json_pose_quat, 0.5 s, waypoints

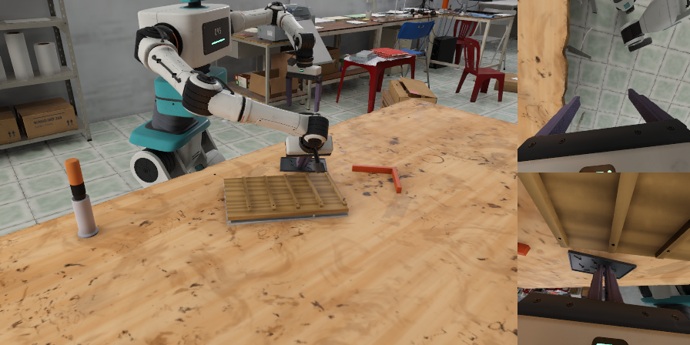R 484 -137 20, -28 65 -71, -92 -40 0, 6. L 376 299 62, 0 1 -100, -97 23 0, 116. Base. Camera 751 -1279 580, -30 84 -45, 94 34 0
{"right": {"position": [0.484, -0.137, 0.020], "rotation": [0.210, -0.773, 0.505, 0.320], "gripper": 0.006}, "left": {"position": [0.376, 0.299, 0.062], "rotation": [0.003, -0.619, 0.785, 0.001], "gripper": 0.116}, "base": [0.000, 0.000, 0.000]}

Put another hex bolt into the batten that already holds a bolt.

{"right": {"position": [0.495, -0.147, 0.071], "rotation": [0.251, -0.839, 0.424, 0.232], "gripper": 0.000}}
